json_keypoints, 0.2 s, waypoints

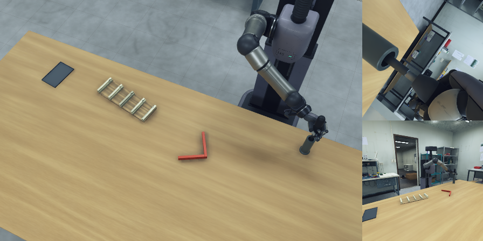R 481 258 176, 82 44 -37, -49 87 -6, 0, tips 11 39 100, 18 36 103, 4 29 97, -9 34 66. Base. Camera 1412 74 1552, -48 -23 -85, -42 91 -1
{"arm": {"points": [382.9, 205.4, 220.6, 486.2, 249.1, 176.8, 476.4, 266.5, 175.5], "thumb": [11.4, 39.1, 100.1], "index": [18.5, 36.0, 102.7], "middle": [3.8, 28.6, 97.0], "ring": [-8.7, 33.8, 65.6]}, "base": [0.0, 0.0, 0.000]}

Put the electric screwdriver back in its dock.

{"arm": {"points": [382.5, 204.7, 187.8, 485.7, 248.5, 143.6, 475.8, 265.8, 142.3], "thumb": [13.4, 55.7, 92.4], "index": [12.2, 18.4, 91.0], "middle": [3.1, 26.6, 96.0], "ring": [-8.4, 33.4, 55.3]}}
